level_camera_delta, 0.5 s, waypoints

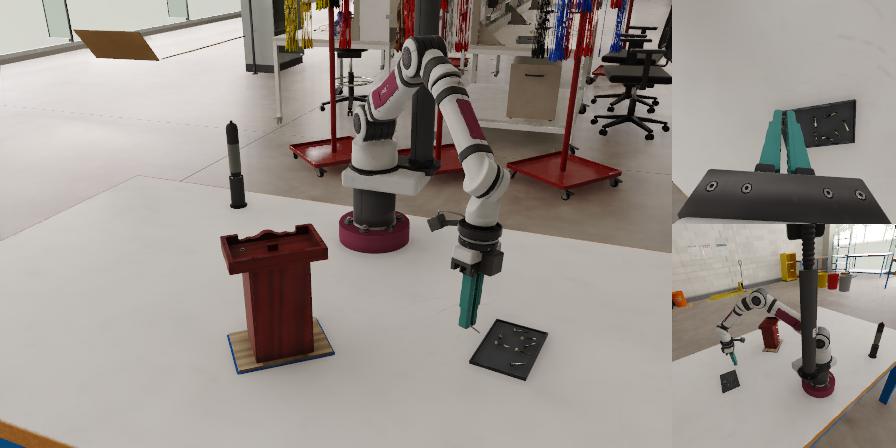R 211 578 883, -6 100 -5, 74 8 67, 6. Camera 649, -1 41 91, 100 2 0

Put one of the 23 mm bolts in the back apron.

R370404474516475557494
